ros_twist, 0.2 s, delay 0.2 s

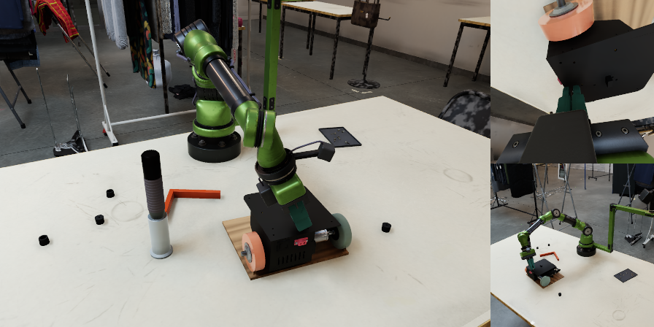R 544 -57 115, 9 41 -91, -97 25 2, 6. Camera 1000 -427 557, -77 42 -49, 47 88 2

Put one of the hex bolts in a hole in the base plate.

twist: {linear: {x: -0.004, y: 0.003, z: 0.000}, angular: {x: 0.00, y: 0.00, z: 0.00}}
gripper: {position: 0.000}
